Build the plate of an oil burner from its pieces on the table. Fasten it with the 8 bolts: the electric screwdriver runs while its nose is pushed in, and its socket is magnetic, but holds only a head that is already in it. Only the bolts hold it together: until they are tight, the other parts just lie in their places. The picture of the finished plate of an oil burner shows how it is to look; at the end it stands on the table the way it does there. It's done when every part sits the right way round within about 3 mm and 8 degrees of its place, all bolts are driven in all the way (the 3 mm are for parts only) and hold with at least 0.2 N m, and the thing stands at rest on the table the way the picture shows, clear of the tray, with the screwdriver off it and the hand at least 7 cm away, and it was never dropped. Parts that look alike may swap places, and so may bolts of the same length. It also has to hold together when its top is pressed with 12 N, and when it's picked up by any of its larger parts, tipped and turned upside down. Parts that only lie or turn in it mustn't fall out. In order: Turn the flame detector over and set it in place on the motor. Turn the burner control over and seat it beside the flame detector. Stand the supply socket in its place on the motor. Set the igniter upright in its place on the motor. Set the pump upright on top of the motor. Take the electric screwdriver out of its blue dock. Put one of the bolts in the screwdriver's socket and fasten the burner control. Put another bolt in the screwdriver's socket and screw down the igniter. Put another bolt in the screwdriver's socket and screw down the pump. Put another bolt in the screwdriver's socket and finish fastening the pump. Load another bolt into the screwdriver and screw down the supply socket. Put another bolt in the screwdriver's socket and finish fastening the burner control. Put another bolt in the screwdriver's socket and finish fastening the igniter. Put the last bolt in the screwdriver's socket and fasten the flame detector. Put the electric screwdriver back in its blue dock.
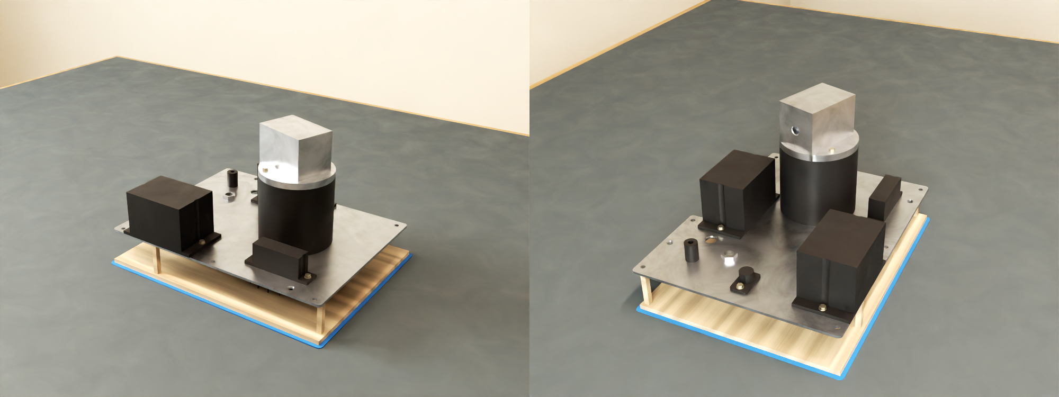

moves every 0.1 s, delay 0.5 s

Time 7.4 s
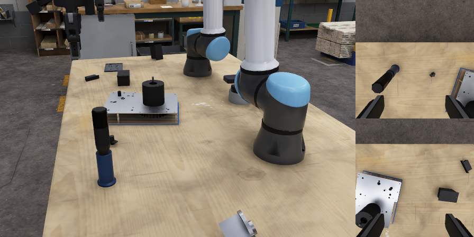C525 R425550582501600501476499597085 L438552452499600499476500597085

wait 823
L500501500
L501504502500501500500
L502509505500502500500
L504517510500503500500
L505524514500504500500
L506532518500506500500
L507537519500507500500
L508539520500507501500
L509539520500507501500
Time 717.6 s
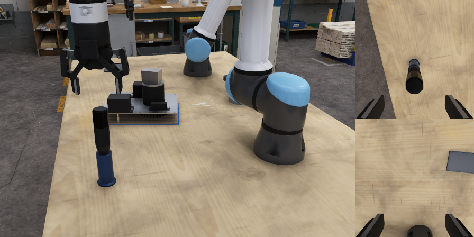C525 R445558643501600501476499597085 L455569429500600501600499507085

done
